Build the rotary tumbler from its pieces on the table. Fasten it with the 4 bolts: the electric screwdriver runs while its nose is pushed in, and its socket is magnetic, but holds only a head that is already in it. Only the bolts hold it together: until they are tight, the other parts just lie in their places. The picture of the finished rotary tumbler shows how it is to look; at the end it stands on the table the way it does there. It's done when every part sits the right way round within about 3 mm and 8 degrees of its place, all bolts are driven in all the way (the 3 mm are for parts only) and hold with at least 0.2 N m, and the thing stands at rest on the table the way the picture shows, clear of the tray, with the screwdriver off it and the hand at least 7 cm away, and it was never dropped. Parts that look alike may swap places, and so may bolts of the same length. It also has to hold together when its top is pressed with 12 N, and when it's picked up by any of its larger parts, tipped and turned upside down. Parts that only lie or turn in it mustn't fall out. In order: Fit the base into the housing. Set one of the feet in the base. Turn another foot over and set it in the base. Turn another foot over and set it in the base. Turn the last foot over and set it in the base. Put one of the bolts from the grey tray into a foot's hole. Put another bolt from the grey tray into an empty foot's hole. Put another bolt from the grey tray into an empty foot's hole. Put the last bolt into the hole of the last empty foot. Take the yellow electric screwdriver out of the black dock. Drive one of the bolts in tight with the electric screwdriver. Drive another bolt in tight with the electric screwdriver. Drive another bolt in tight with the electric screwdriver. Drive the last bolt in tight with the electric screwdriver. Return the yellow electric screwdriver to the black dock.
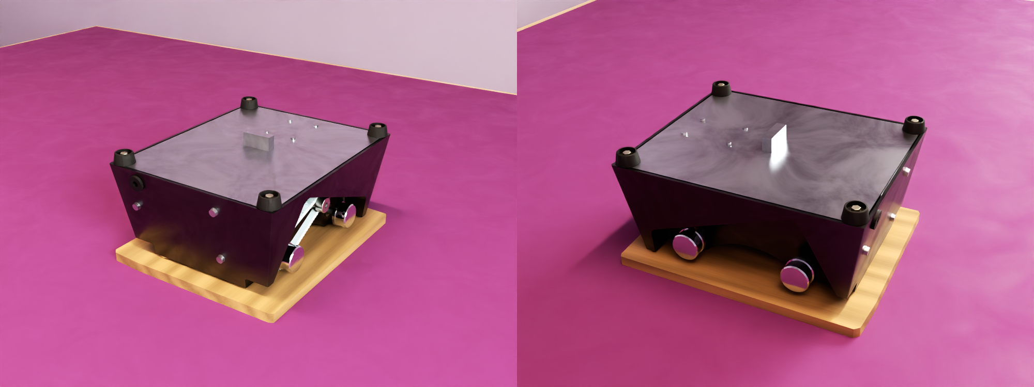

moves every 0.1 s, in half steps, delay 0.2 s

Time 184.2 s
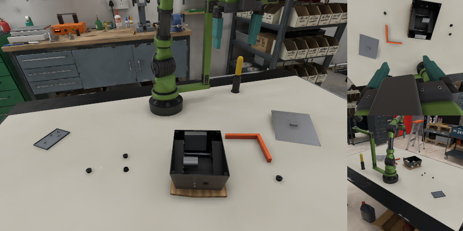C533 R544536388501600500402500479094e499497449

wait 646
R508502501500498500460
R524508505500492500460
R544518510500484497460
R565530515500476497500
R580538518500470497460
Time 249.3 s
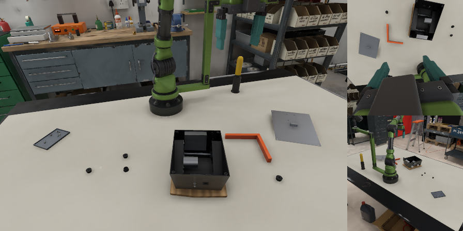C533 R548537389501600500403501474089e500497448

R586542519502468496460
R584546521502468496500
R581552520502468496500
R577556521501470494500
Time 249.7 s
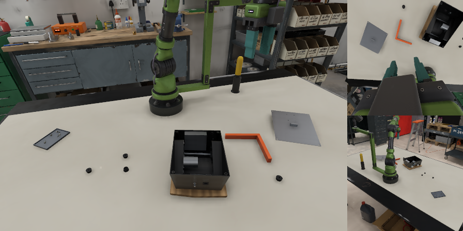C533 R565546393503600502412503453040e506499444

R573560519501470494500
R570564518502470496500
R569566517502470496500
R566568516502472496500
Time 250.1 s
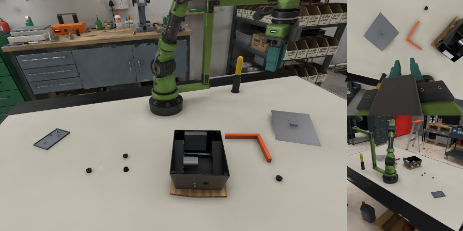C533 R582558398505600504425506434027e514502439

R565570515503472498500
R564570513502474499500
R565572512500474497500
R564574513502476496500
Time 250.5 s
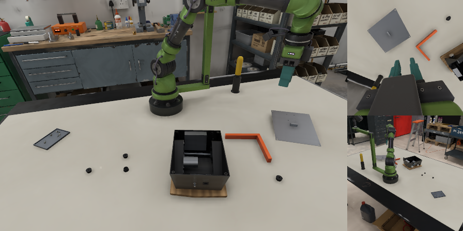C533 R597574401505600507441509420027e524508433

R559576514503476498500
R558576515502478499500
R557576513500480497500
R551576512500482497500
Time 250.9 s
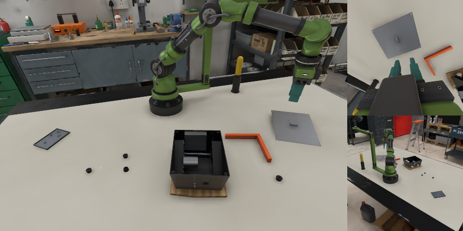C533 R610590404505599510457511410027e535519428

R543574508502484499500
R532564507502488499500
R518548504
R508530504
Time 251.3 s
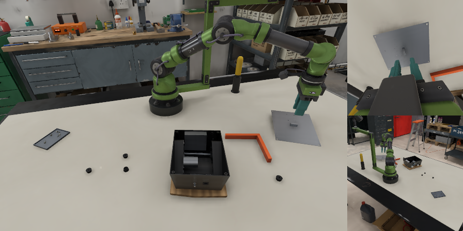C533 R621607407504599512469512406027e546532426

R502512503
hold
R500500500
hold
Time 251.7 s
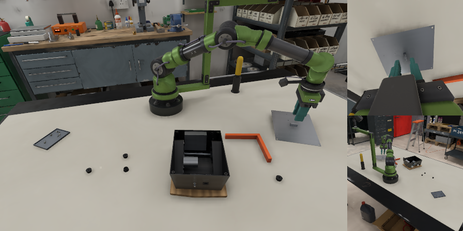C533 R623612408504599511471512405027e549536425

hold
hold
hold
R500500500500498500500
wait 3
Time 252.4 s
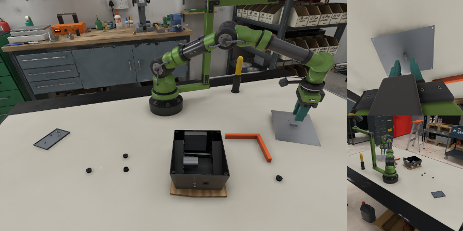C533 R623612407504599511471512405027e549536425

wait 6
R500504500500500500496
R501518502
R501532504
R501536504501500502500
R501530504
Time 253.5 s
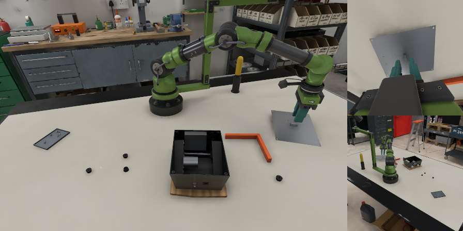C533 R623615408504599512471512405023e549537425

R500524503
R498518501
R500516500
R501514502
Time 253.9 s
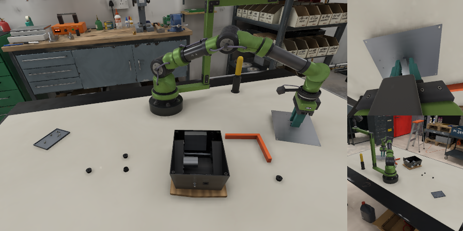C533 R623621409504599512471513405023e551540425

hold
hold
R499500498498500501477
hold
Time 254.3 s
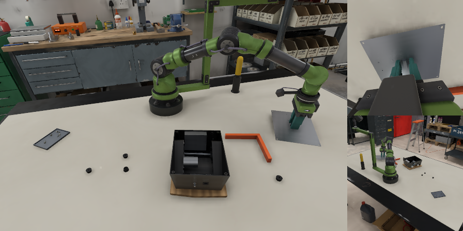C533 R623624409504599512471513405023e551541424

hold
hold
hold
hold
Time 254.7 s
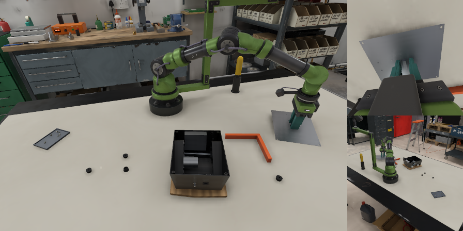C533 R623624409503599511471512405018e551541425

hold
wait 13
R500486497497500500500
R499466496496500501500
R488448494494508502500
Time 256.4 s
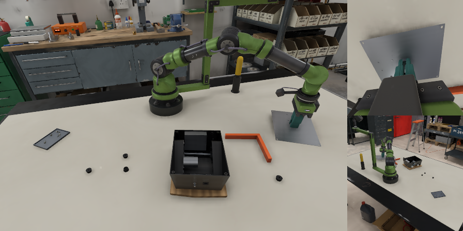C533 R623623409503599511471512405007e551541425

R473444487492518503500
R460454479494526502500
R452468475498532501500
R449478478500536500500
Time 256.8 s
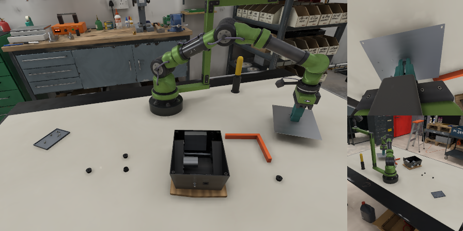C533 R619613406502600506462506408007e548534427

R450480479500536500500
R453482480500536500500
R455484478498536501500
R456484480500536503500
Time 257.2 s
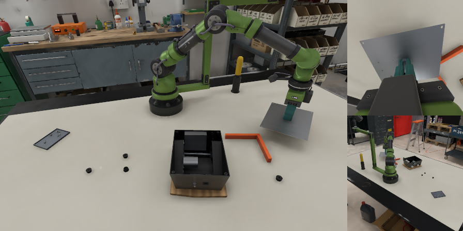C533 R608609401504600505439506421007e540524427

R455484478501536502500
R455484478500536500500
R456486480498536501500
R456486480498536501500
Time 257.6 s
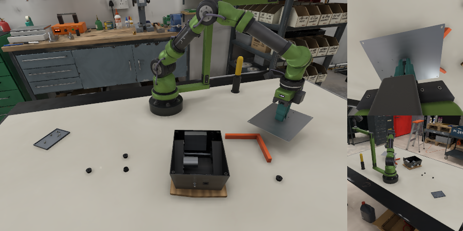C533 R598605396504600503419505441007e533517428

R456486480500534500500
R456484480501534502500
R454484481501536502500
R456486480500536500500
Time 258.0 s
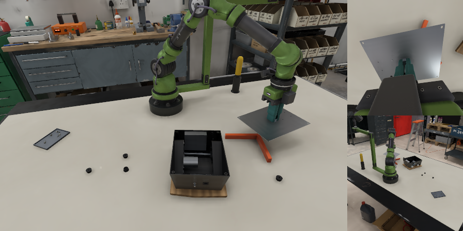C533 R588603392505600502406505465007e528512430

R458486479498536501500
R456486480500536503500
R455486478501536502500
R456486477500536500500
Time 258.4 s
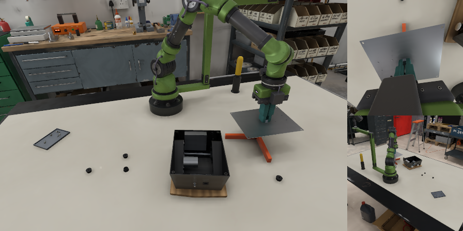C533 R578600388504600500400504492007e523508432

R455488478500536500500
R456488480501536502500
R456488480501536502500
R456488480498536501500
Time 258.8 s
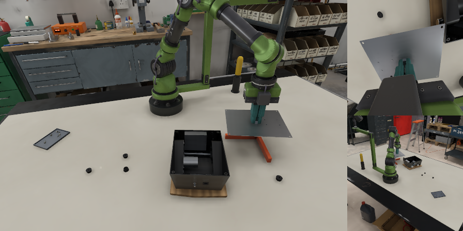C533 R568597383504600500402504520007e518506433

R457488482498534501500
R454488481501534502500
R456490480501536502500
R456490480500536500500
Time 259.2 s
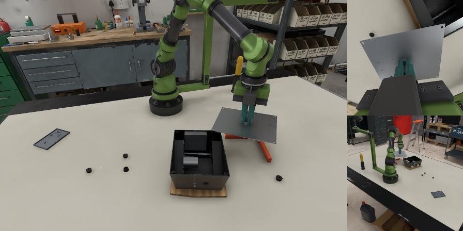C533 R558595379503600499411503546007e515504435

R455490478500536500500
R456490480500536500500
R456492480501536502500
R456492480501536502500
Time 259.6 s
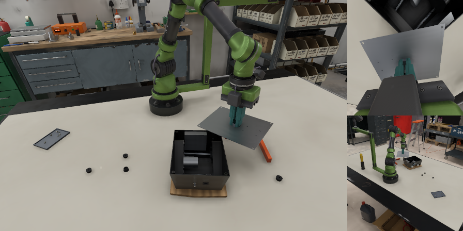C533 R548593374502600499428502569007e512503435

R456490480500536500500
R456490480500536500500
R456490480500536500500
R455492478500536500500
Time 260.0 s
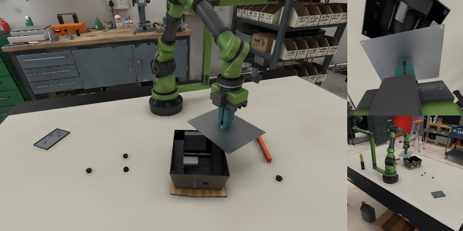C533 R539591370502600499449502586007e510502435

R455492478501536502500
R453492480501536502500
R452490478500536500500
R448490476500534500500
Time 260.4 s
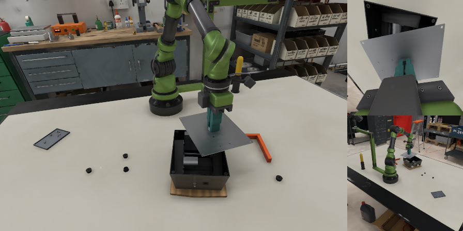C533 R528590365501600500475501597007e508502434

R442492475500534500500
R454500481500530500500
R469512488501520502500
R485514493500510503500
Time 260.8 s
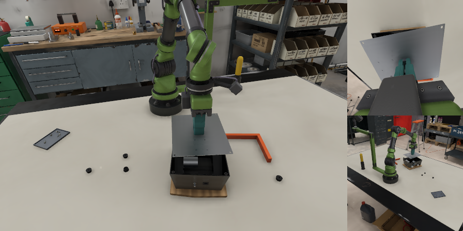C533 R517588360501600499502501600007e506502432

hold
R500498500
hold
R500498500
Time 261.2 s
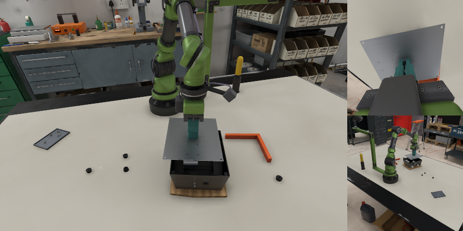C533 R514590359500600499509501600007e507503430

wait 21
R507510500502500499500
R516524498
R520532500
R518534501
R513532501
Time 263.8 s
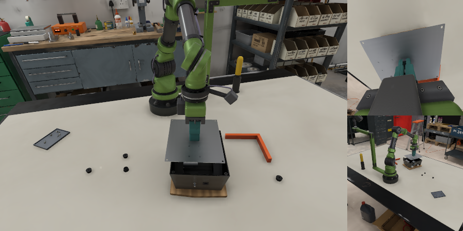C533 R516593359501600500509500600007e507504429

R506530501
R503524500
R500518500
R500512500
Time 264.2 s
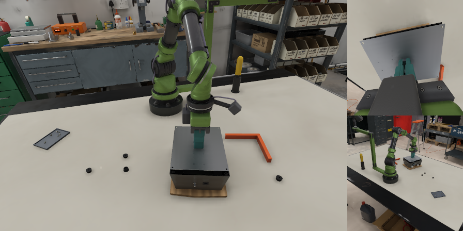C533 R518601359500600500509500600007e510506426

R500508500
R500504500
hold
hold
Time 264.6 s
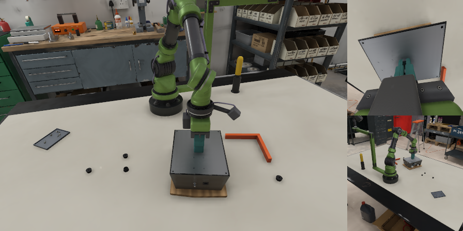C533 R518604359500600500509500600007e511507425

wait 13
R500500500500500500517
hold
hold
hold
hold
hold
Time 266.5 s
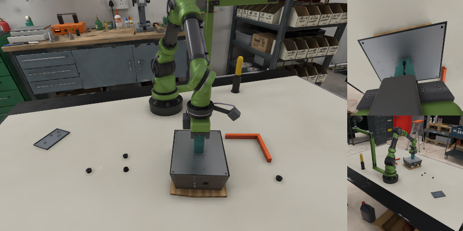C533 R518604359500600500509500600014e511507425

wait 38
R500498500500500500507
R494484502
R483468500
R451472501
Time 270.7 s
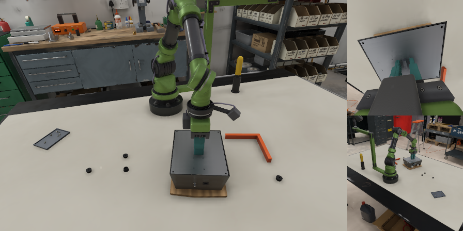C533 R518604359500600500509500600024e511507425

R418486503
R399496504
R396500504
R396502504
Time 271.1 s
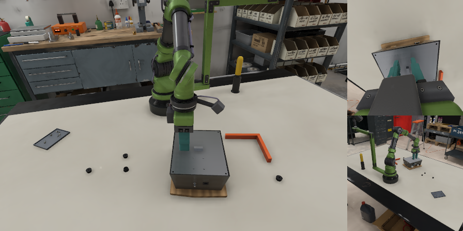C533 R505599359500600500509500600031e506505427

R395504502
R395514502
R400526501
R408540503498500501500
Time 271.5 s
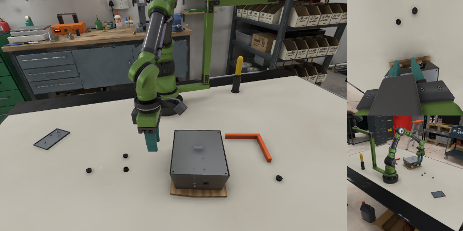C533 R482600360500600500509500600031e499504426

R416552504
R432558502
R453556500
R473550500
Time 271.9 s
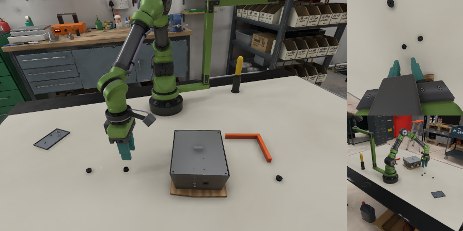C533 R462609361500600500509500600031e492507419

R488540501
R497522500
R500506500
R500500500
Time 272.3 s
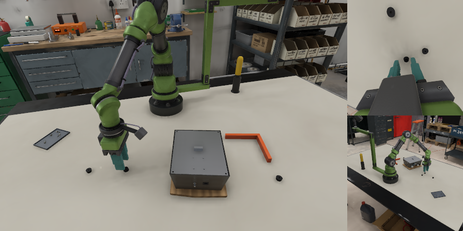C533 R457619361500600500509500600031e489512412

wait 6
R503504500500500500492
R504514502
R508524504
R508524504
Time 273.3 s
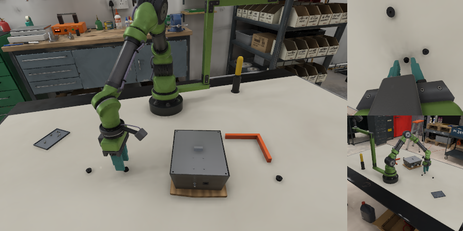C533 R457620361500600499509501600031e489513412

R507518500
R503514498
R500512500
R498508501
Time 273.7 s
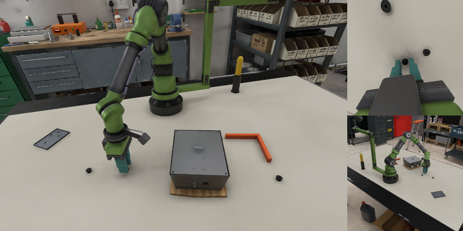C533 R459625361500600500509501600023e489514410

hold
hold
hold
R500500500500500500495
